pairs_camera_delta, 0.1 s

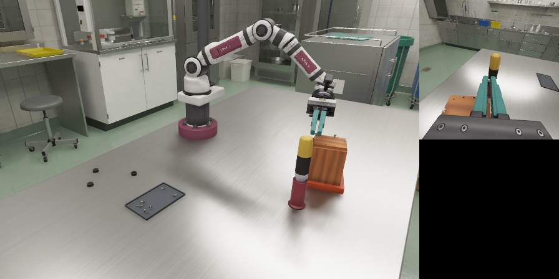R 303 -25 845, -36 65 -67, -92 -17 34, 6. Camera 530, 0 -90 -43

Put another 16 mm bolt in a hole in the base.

position x=+29 y=-1 z=+8 rotation rx=-4.5 ry=-3.6 rz=+0.5 grip=-6
